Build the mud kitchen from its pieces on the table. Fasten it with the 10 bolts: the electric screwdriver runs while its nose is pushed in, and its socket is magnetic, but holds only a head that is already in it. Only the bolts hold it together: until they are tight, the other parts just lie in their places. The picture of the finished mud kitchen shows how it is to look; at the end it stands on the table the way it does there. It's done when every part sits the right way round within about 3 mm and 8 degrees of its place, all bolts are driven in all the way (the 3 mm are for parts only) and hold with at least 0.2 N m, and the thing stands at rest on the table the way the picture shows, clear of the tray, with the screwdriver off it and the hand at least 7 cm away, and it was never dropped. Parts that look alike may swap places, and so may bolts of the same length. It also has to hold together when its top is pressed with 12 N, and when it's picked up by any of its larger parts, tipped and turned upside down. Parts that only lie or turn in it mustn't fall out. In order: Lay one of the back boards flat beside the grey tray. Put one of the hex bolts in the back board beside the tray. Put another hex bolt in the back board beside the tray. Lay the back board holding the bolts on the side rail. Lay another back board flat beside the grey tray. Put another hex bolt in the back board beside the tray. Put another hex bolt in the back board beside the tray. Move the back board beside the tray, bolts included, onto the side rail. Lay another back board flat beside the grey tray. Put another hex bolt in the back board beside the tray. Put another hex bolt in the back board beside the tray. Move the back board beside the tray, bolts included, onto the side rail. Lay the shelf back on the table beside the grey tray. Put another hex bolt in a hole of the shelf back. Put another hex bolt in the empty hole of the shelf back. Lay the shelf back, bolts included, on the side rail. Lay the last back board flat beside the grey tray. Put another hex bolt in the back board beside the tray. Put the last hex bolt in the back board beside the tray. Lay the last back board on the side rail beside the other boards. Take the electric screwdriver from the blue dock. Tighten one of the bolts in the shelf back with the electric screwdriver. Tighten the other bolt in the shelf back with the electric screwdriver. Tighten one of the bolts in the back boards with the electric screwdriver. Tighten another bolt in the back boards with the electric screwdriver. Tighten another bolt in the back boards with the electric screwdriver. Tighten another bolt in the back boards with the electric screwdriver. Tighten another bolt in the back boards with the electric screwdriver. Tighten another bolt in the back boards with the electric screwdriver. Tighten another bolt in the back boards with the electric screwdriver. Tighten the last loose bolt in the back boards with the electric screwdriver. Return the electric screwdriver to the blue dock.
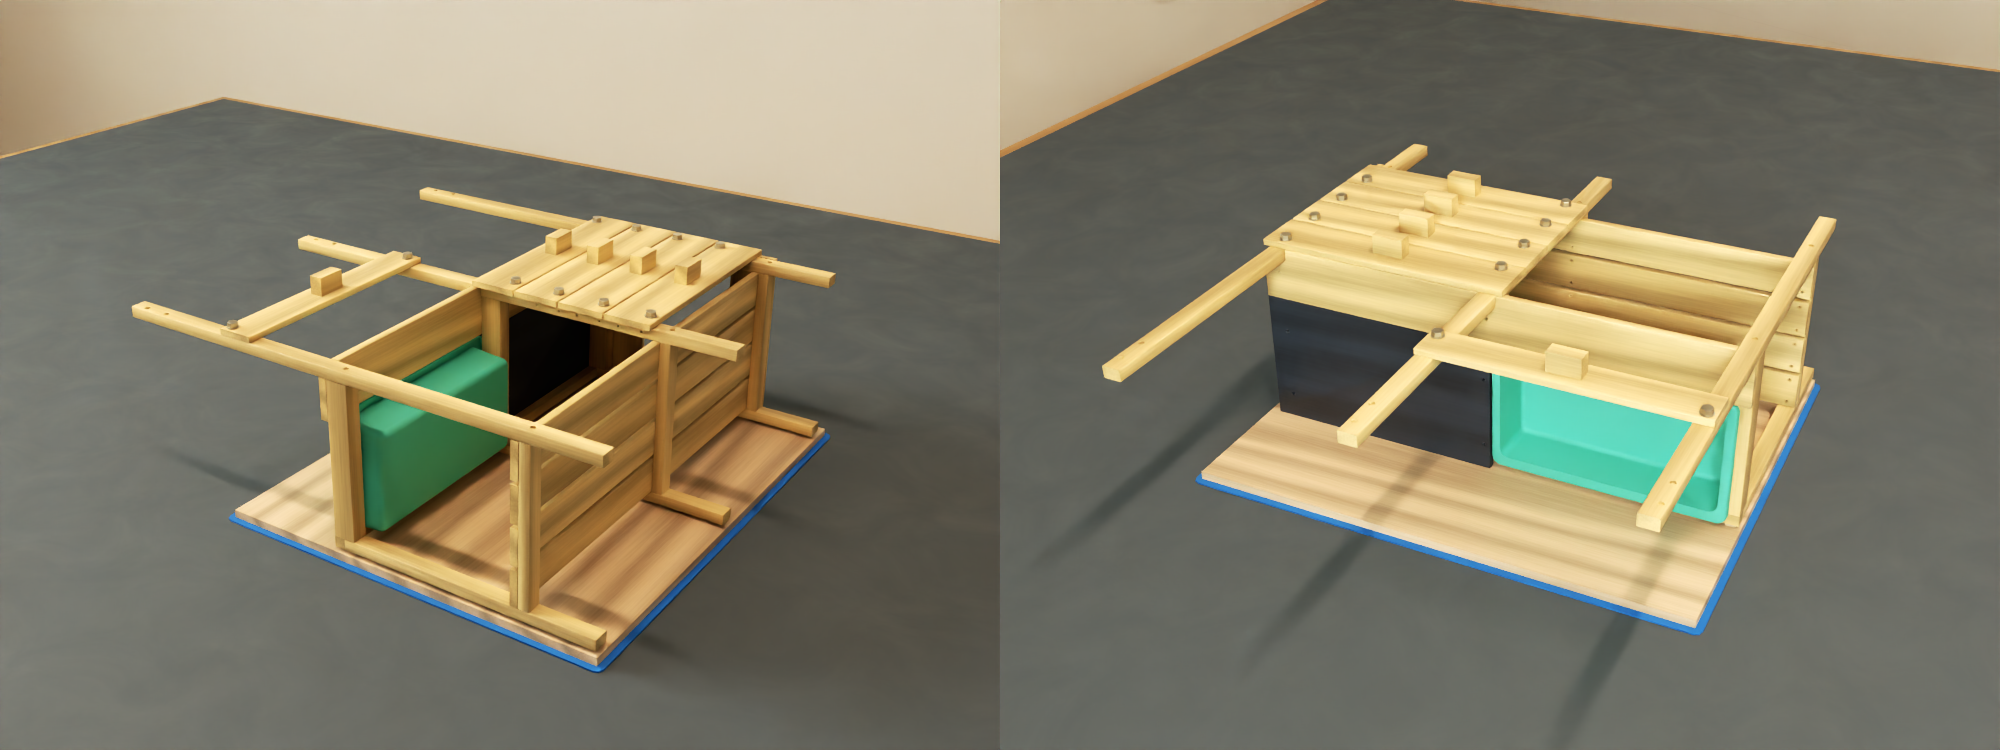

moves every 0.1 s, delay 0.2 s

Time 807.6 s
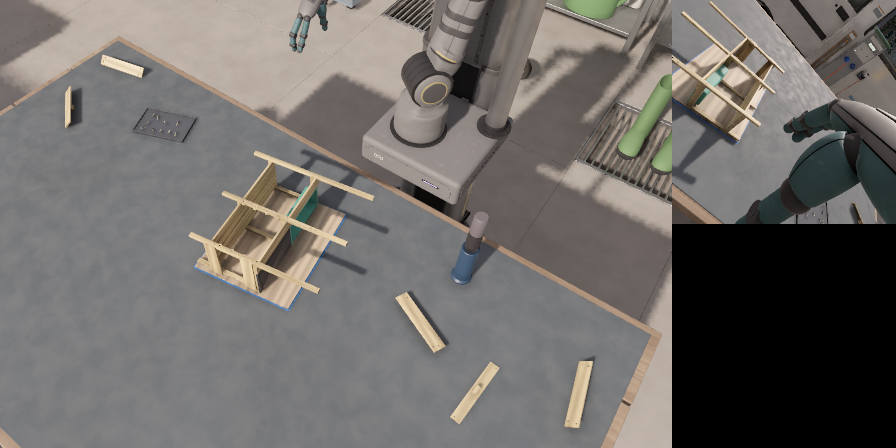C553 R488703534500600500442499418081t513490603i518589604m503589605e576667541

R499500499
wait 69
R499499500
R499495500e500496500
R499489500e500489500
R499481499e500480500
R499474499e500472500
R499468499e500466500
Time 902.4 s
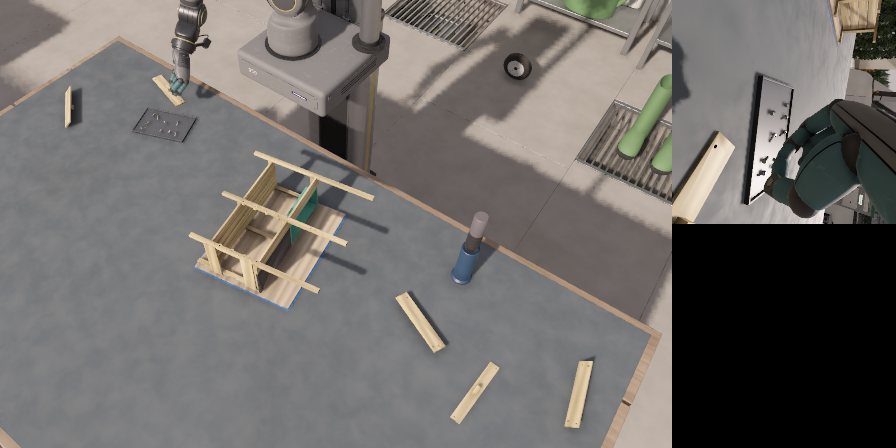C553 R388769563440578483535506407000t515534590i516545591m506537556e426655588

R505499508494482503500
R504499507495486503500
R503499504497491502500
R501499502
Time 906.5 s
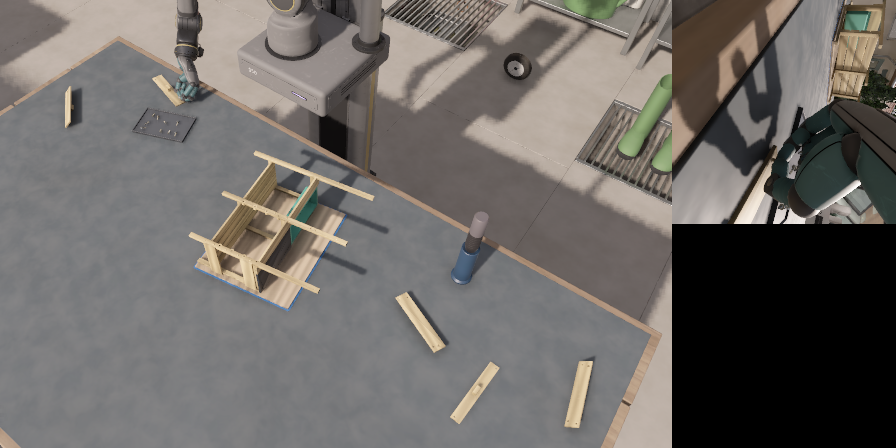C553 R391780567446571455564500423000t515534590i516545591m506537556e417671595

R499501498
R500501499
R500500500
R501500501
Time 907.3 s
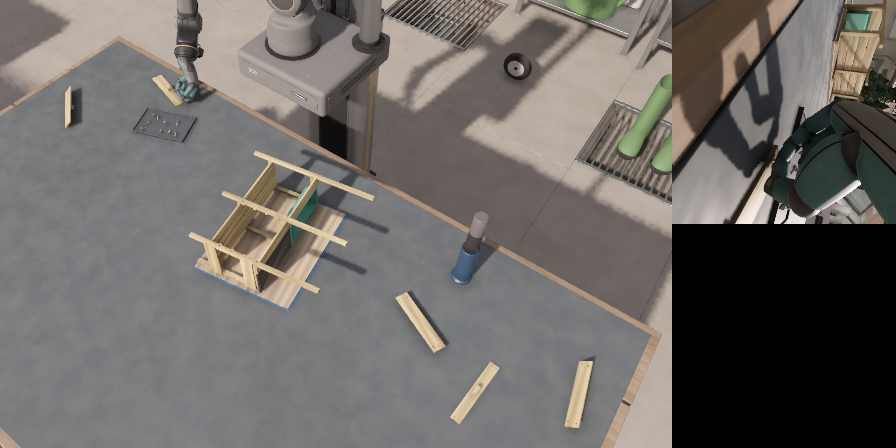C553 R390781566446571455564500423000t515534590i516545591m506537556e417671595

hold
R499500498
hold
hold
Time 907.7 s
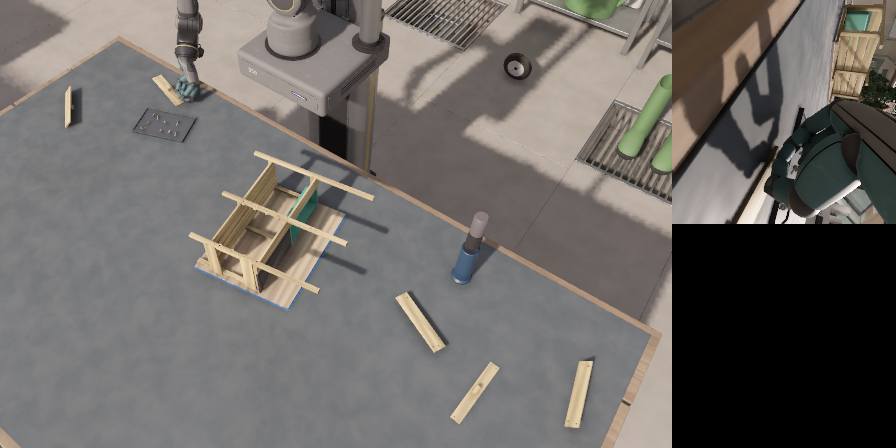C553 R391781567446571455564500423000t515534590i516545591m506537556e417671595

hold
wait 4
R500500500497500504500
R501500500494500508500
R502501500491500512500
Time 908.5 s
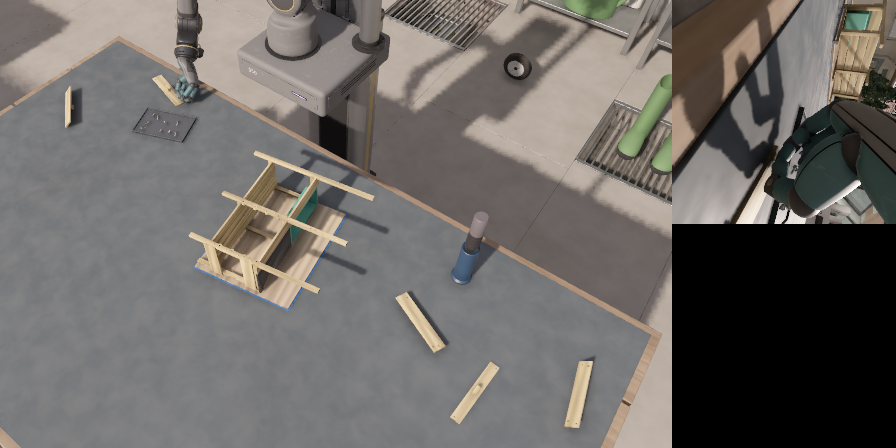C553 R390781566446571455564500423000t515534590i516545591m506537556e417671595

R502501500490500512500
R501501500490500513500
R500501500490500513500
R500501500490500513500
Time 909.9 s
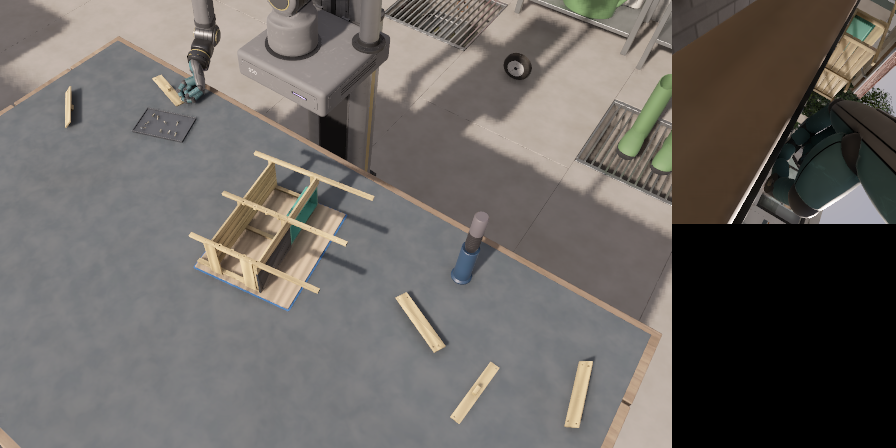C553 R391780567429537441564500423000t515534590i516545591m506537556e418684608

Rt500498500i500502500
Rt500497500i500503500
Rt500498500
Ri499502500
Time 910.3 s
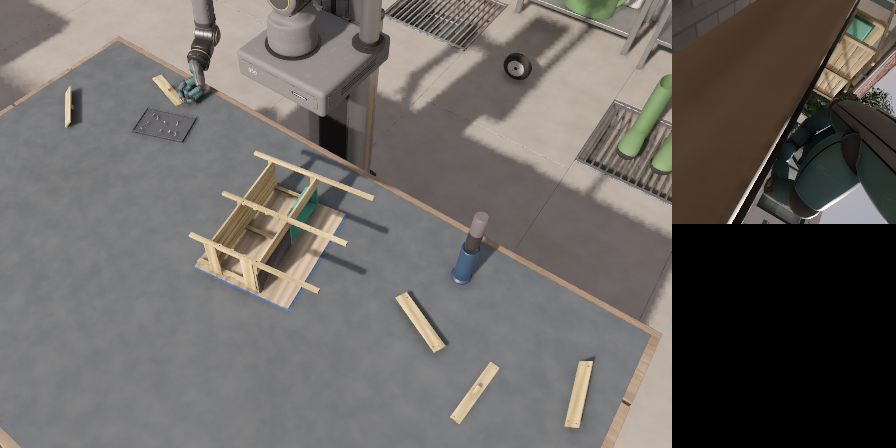C553 R391780567429537441564500423000t515533590i516546591m506537556e418684608

hold
hold
hold
Rt500495500i499504500m500500502
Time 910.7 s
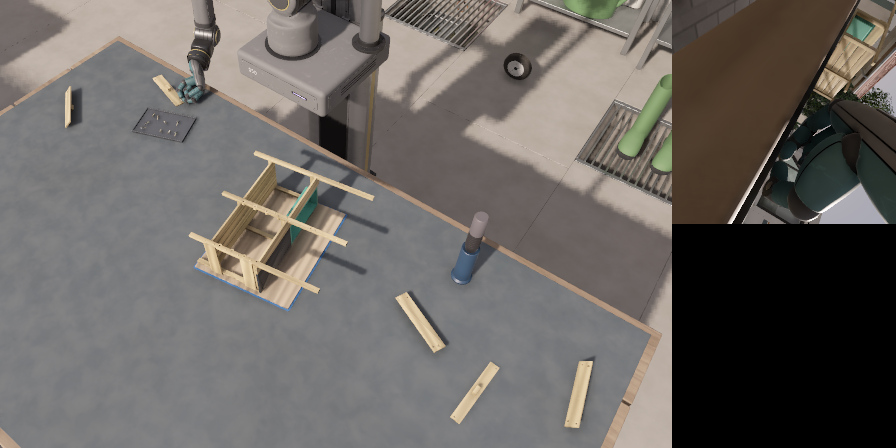C553 R391780567429537441564500423000t515531590i515548591m506537556e418684608

Ri499504501m500501503
Rt500496501m500500505
Rt500498501
R500499501499500501500m500499503
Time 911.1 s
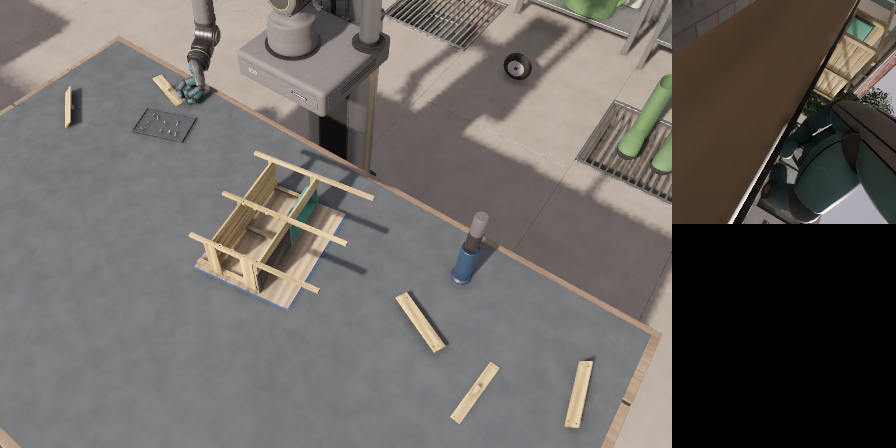C553 R391780567429537441564500423003t514528590i515551591m506537557e418684608

R501496502498500502500
R502494503497500504500
R503493503497500504500m500500501
R502492502500500500500
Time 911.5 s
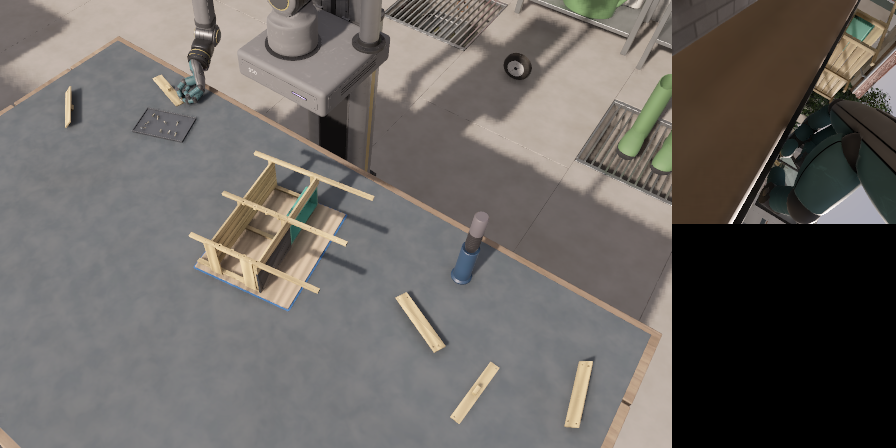C553 R391780567428536440564500423006t514526591i515552592m506537561e418684608

R500489500505500494500e503479494
R498487498509500488500
R498485497511500486500
R498485497512500485500
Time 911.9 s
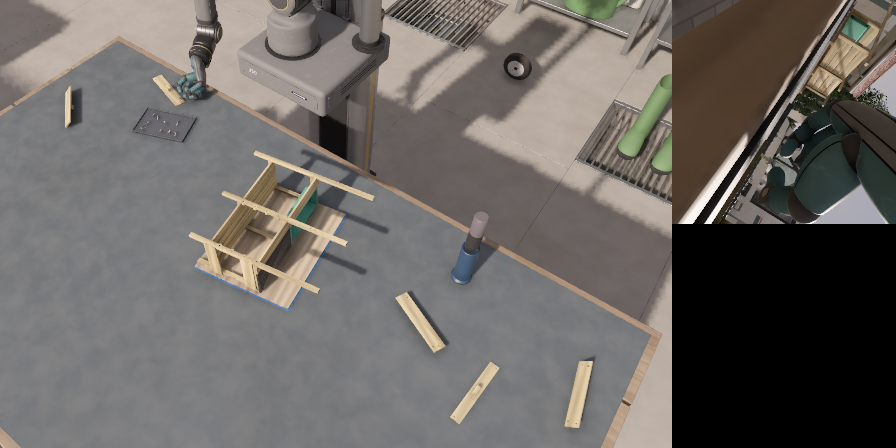C553 R392777568428536440564500423006t514526591i515552592m506537562e419681608

R498485496512500485500
R497485496511500485500
R497485496511500486500
R498488497509500489500
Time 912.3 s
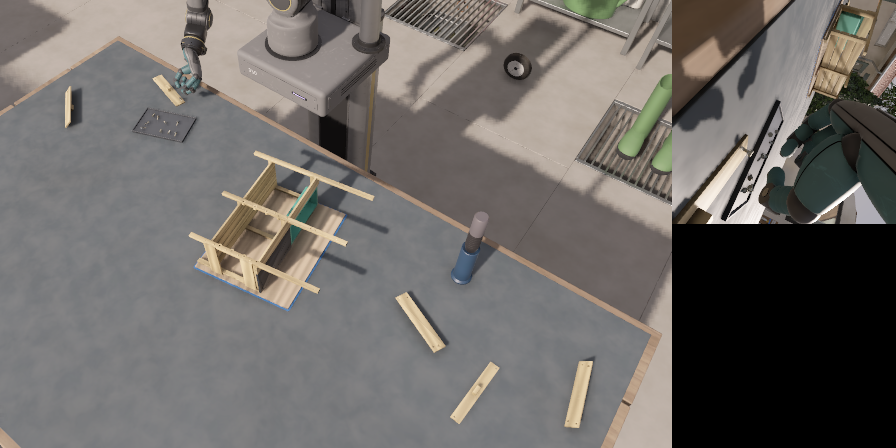C553 R391773567435554446563500423006t514526591i515552592m506537562e420668600

hold
hold
hold
hold
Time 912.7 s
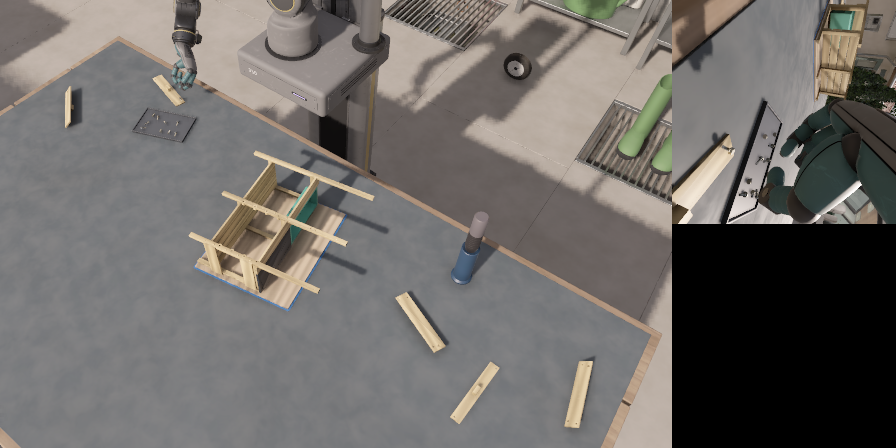C553 R391768566445570455563500423006t514526591i515552592m506537562e422661593

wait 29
R499500499
R494501496501499497500
R487503492503498495500
R476505484506497491500
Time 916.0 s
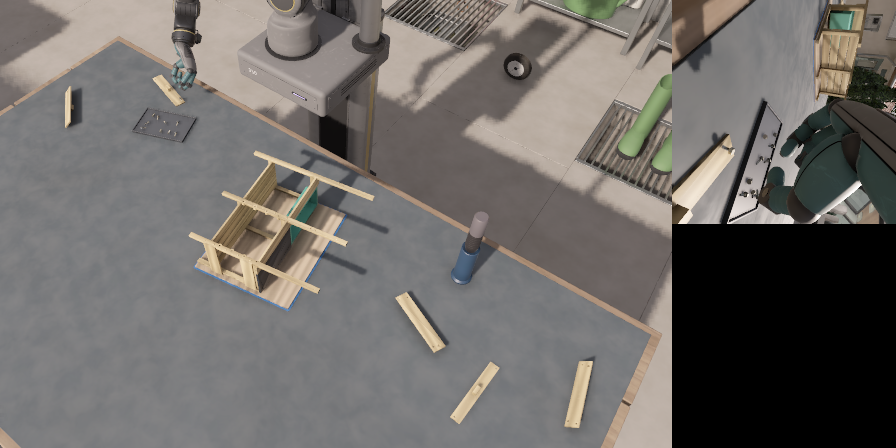C553 R391769566445571455564500423006t514526591i515552592m506537562e422661593

R467505477509497488500
R464505472511497486500
R466504471511498486500
R470503469512498487500
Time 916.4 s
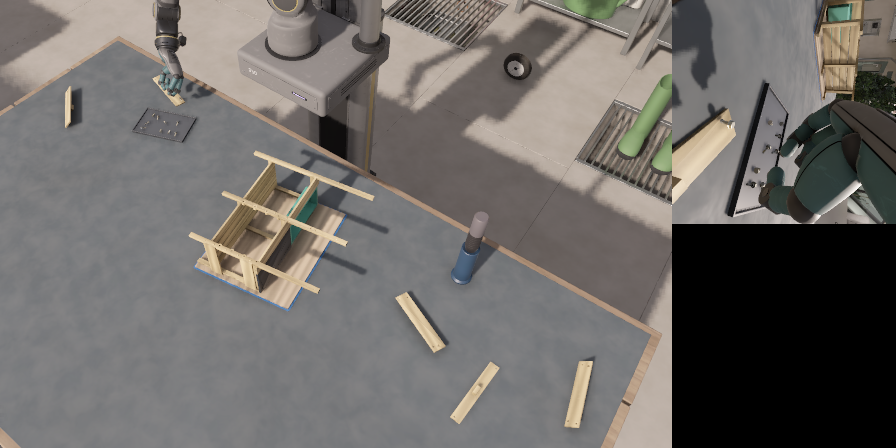C553 R382771560456580459566498425006t514526591i515552592m506537562e419663587

R473502468512499487500
R475501466512499487500t500501500
R475500465512500487500
R479502466512500488500
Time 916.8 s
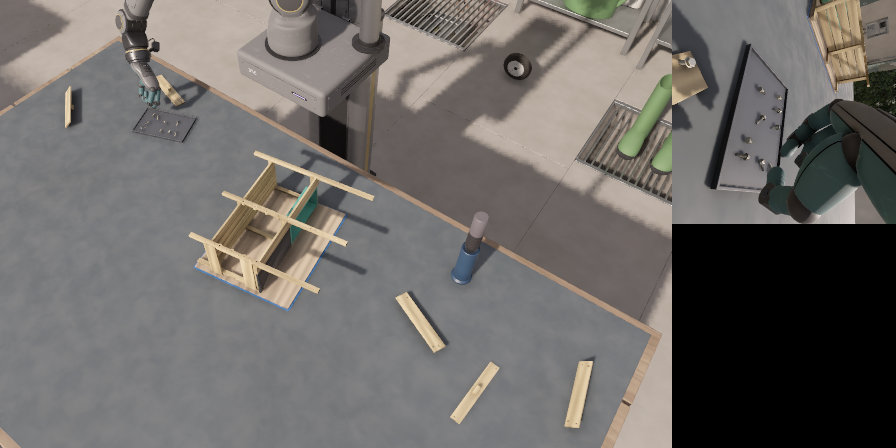C553 R373772550470591470568498427006t514526591i515552592m506537562e415668574

R484505470511501489500
R493509480508501492500
R501512490505501496500
R505512498
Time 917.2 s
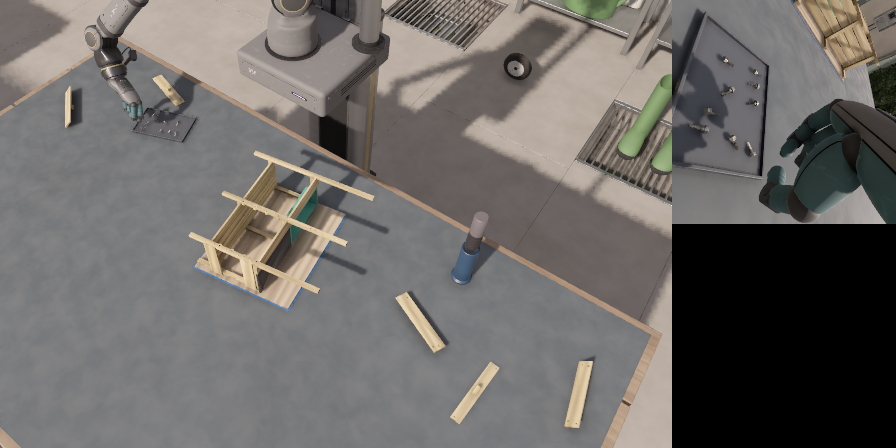C553 R366774537487598486568499427005t514527591i515552592m506537562e412677563

R505509501e499502503
R503505502500500500500
hold
hold
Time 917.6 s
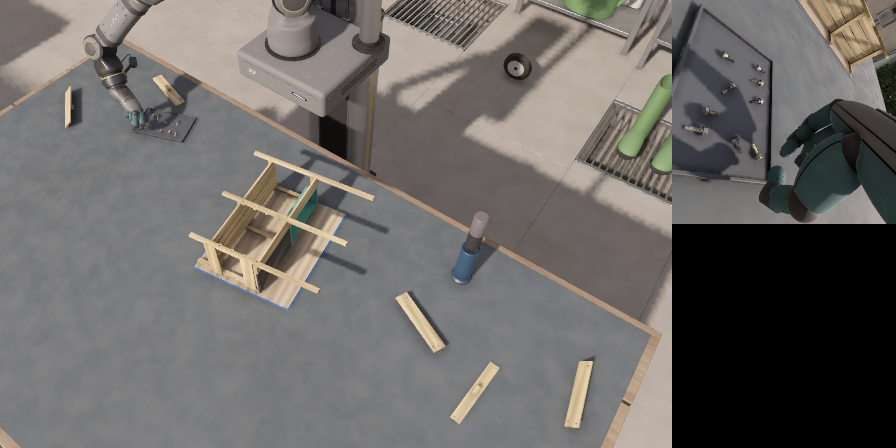C553 R367778536489599489568499426005t514527591i515552592m506537562e412680561

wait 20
R501501500
R504503501
R506505502
R508506503
R507506502
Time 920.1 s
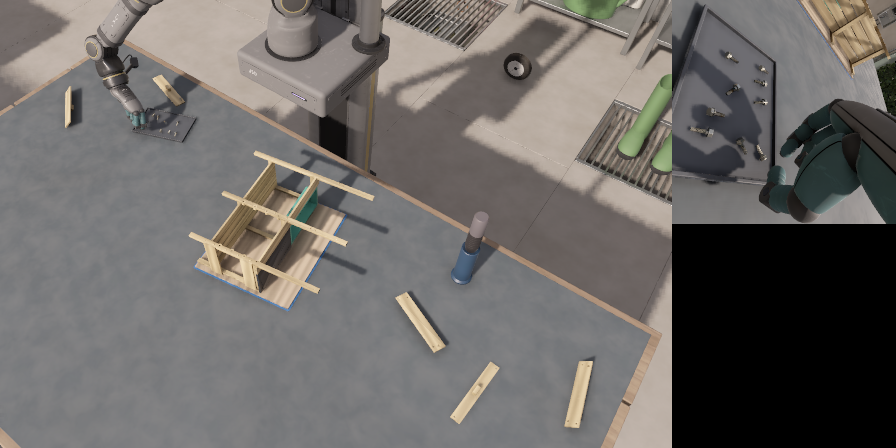C553 R368779537489599489568499426005t514527591i515552592m506537562e412681561

R505506501
R502505500
R501504500
R500503500
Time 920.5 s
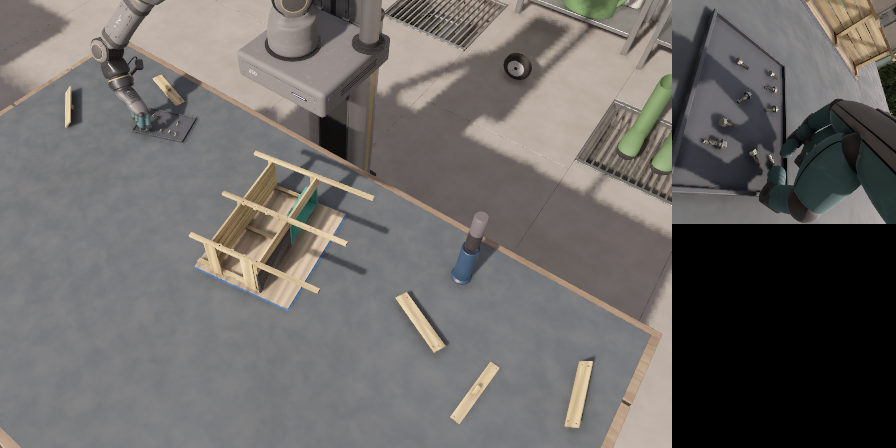C553 R370781538489599489568499426005t514527591i515552592m506537562e412680562

hold
R499501499
hold
Ri500499500
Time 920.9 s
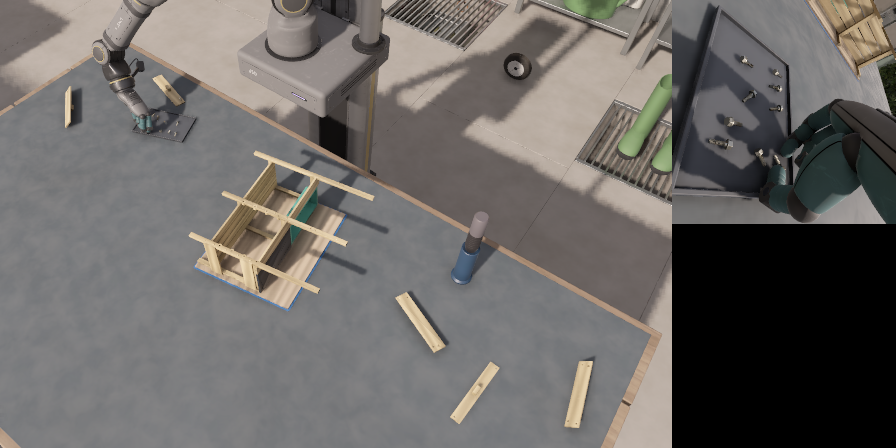C553 R370782538489599489568499426005t514527591i515552591m506537562e411681562

R500501500
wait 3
Rt500502499i500498499
Rt501505498i501496498m500500497
Rt501506497i501494498
R500498500
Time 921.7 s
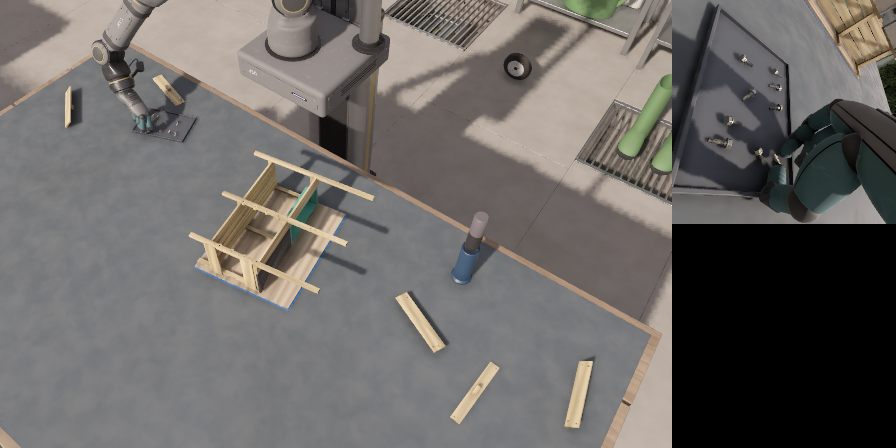C553 R370783538489599489568499426003t515528590i515551591m506537562e411681561

R500500500t500503499m500500497
Rt500503500i500498500
R500499500i500498500m500500497
Rm500500497
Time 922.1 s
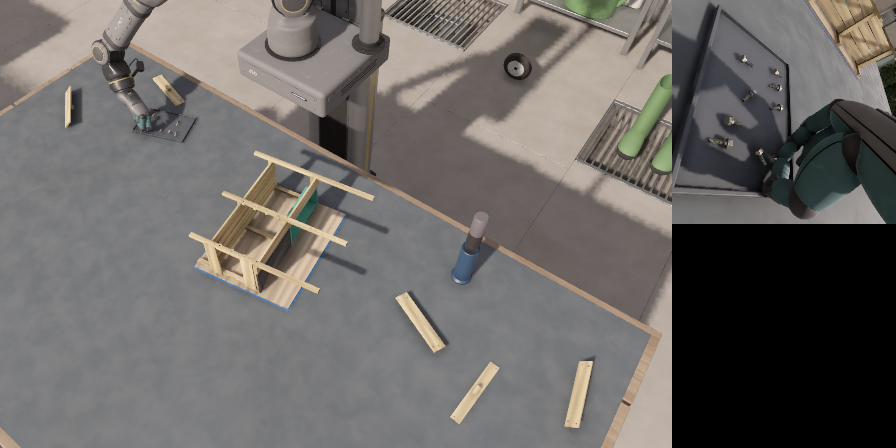C553 R370782538489599489568499426000t515533588i516546589m506537559e411681561

Rt500504499i500496499
Ri501496498m500500498
Rm500501498
Rt501503499i501497499m500500498
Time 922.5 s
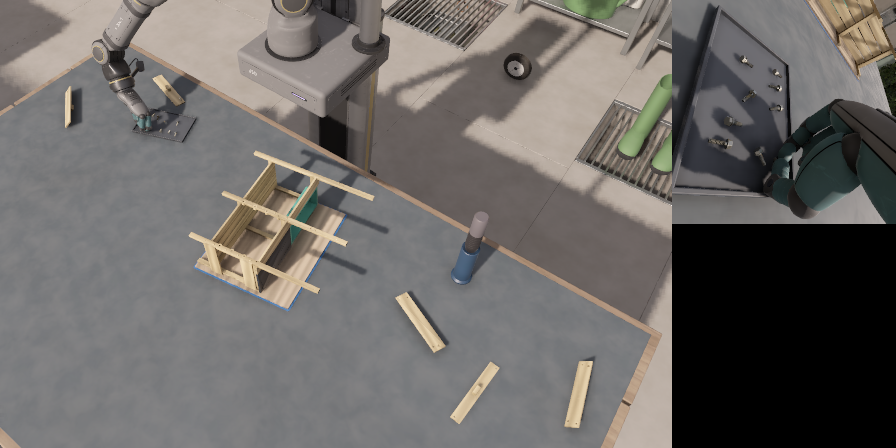C553 R370782538489599489568499426000t515534589i516546590m506537555e412681561

R499501500t500499501i499501501m500501500
R499502499i499501501m500500503
Rt500502499i500498499m500500505
Rt501504498i501496498m500499502
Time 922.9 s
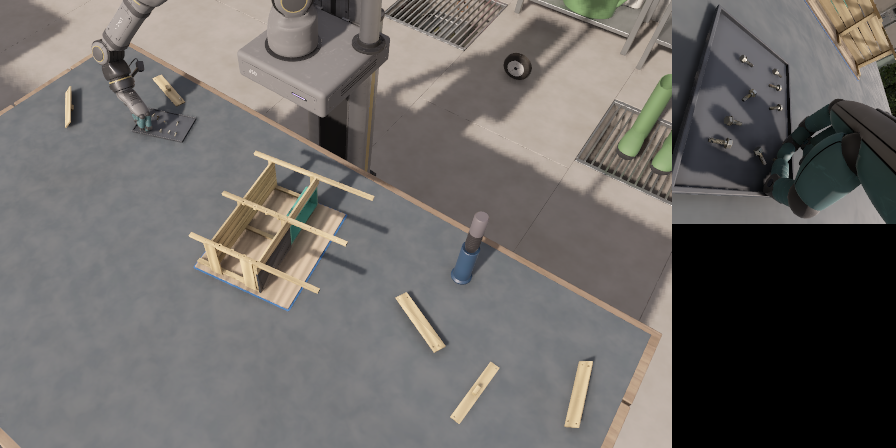C553 R370783538489599489568499426000t515534590i516546591m506537553e411681561

R500501500
Ri501496498m500500498
Rt500505498m500500498
Ri500495498m500500498
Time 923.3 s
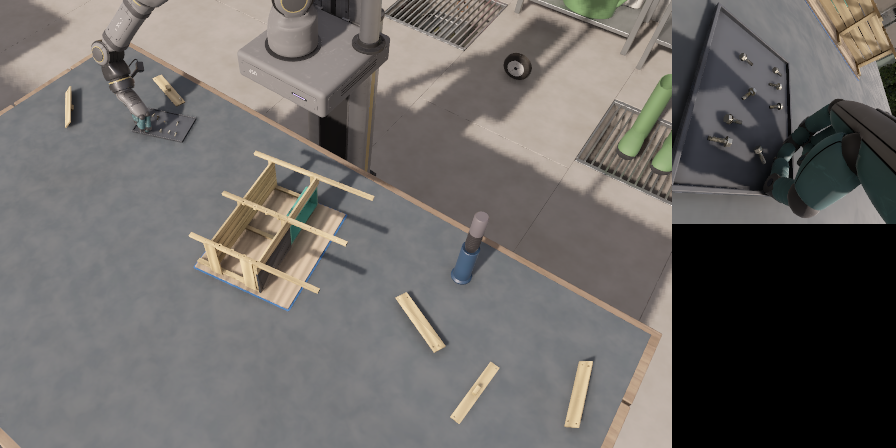C553 R370783537489599489568499426000t515534590i516545591m506537556e411682561

Rm500501498
Ri501495498
hold
Rt501504498i501496498
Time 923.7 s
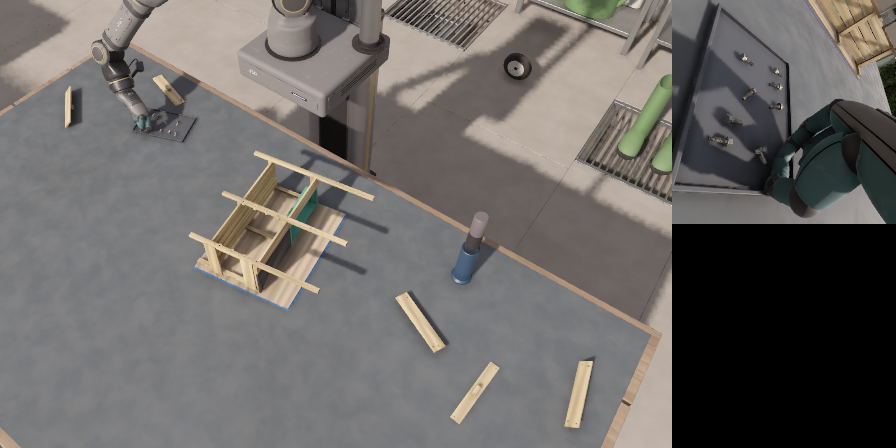C553 R370783538489599489568499426000t515534590i516545591m506537554e411682561

R500498500t500503498m500500499
R500495501t500502499i500497499
R500492501
R501491501m500500501
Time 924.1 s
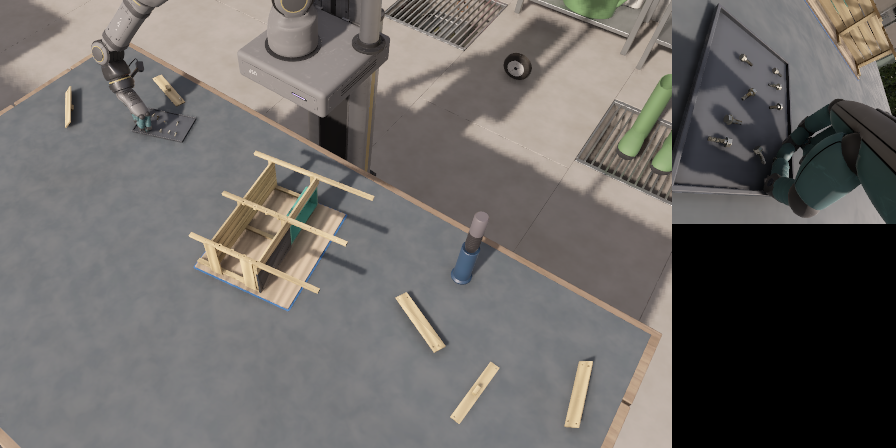C553 R370782538489599489568499426000t515534590i516545591m506538553e411681561

R501493500i500498499
hold
Rm500500501
hold
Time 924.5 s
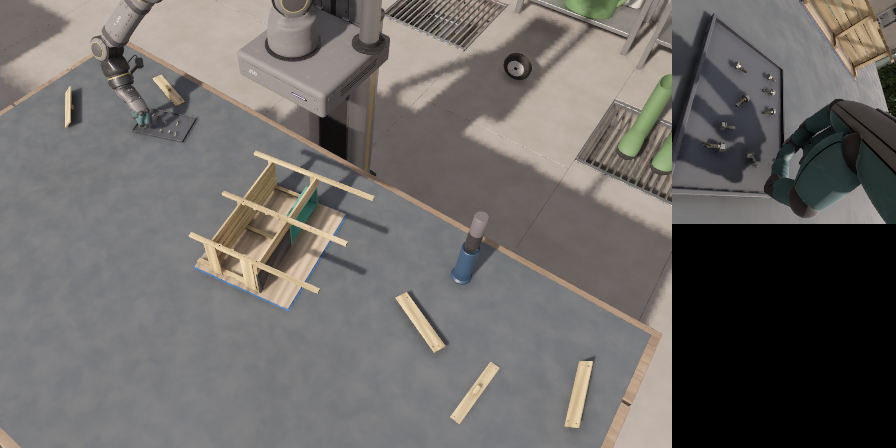C553 R370780538489599489568499426000t515534590i516545591m506538553e412679561

Rt500502499
Rm500499501
hold
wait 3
R499498505499500501500
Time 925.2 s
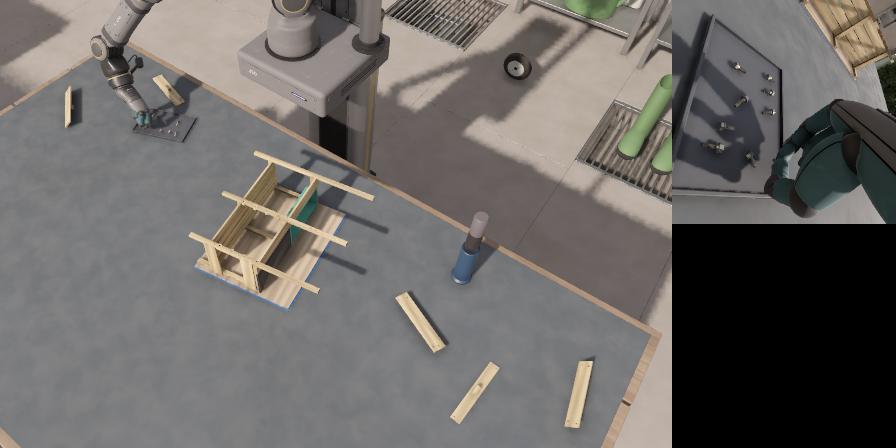C553 R370780538489599489568499426000t515534590i516545591m506537555e412679561

R498495512497500503500t501501499
R497492526494501507500
R497490540491501511500
R497489551488502514500t500503499
R496488555487502515500
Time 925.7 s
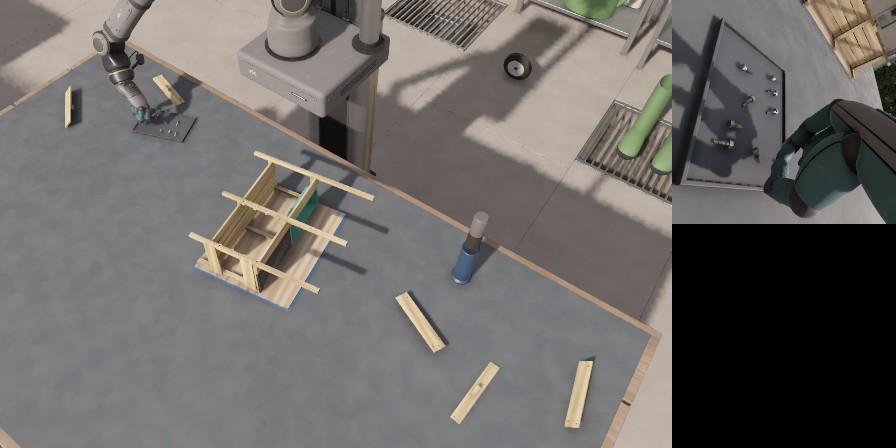C553 R370778540487598487568499426000t515534590i516545591m506537555e412677564

R497488556487502515500
R499489557487502516500t500502499
R503491557488502516500e509500546
R505492556488501516500
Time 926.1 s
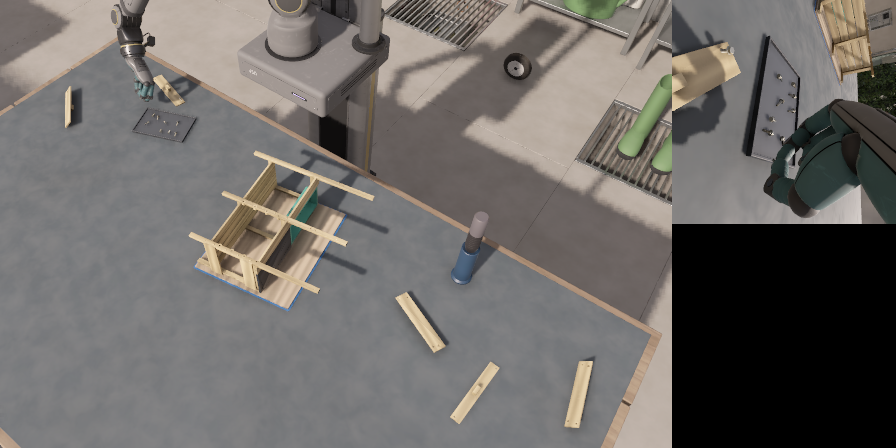C553 R367773561468590471566499425000t515534590i516545591m506537555e413672579

R507492549489501514500
R506493539491501511500
R504496524494501507500i500497498
R502498511
